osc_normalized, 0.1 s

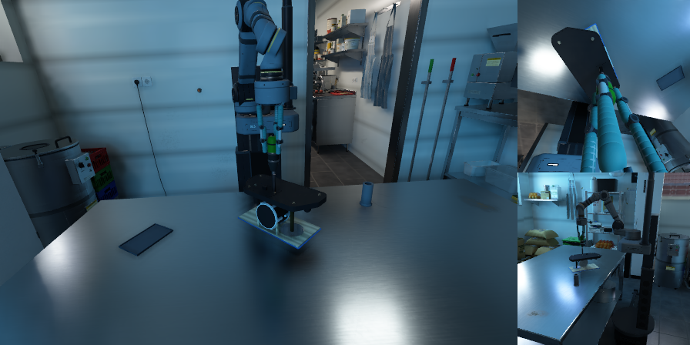R 543 32 293, -1 -1 -100, 89 -47 -1, 35. Base. Camera 1292 -33 512, -93 2 -37, 4 100 -5

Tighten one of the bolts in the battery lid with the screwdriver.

[-0.014, 0.001, 0.002, 0.000, 0.000, 0.000, 1.00, 0.000, 0.000, 0.000]
